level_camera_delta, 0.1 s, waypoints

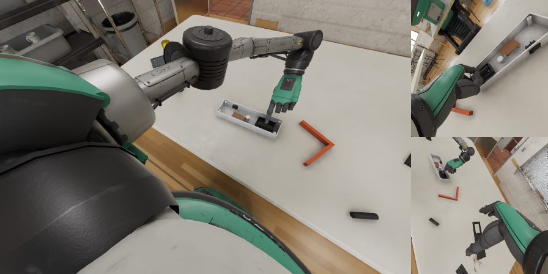R 531 176 -27, 0 100 0, -10 0 100, 96, tips 15 -12 123, 21 102 125, 4 106 125, -13 106 121, -28 105 102. L 236 441 346, 18 98 -4, 53 -6 85, 0, tips 32 -78 94, 28 -106 124, 5 -40 64, -10 -38 59, -22 -37 54. Base. Head 35 54. Camera 492, -8 87 48, 100 9 0

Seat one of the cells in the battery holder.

R500500500500500499500t500500500i501503499m500500500r500500500l500500500 L499502500500500500500t500500500i501496498m500500500r500500502l500500500 B500500500 E496500
